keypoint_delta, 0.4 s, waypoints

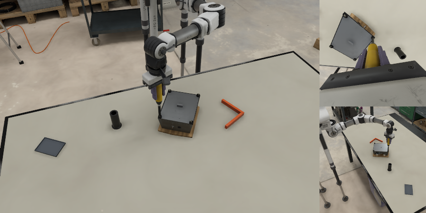R -31 724 774, 1 100 0, -80 1 -60, 30. Base. Camera 954, -3 72 70, 100 4 0

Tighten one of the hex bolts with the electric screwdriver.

R500500500493501494509501505 B500500500
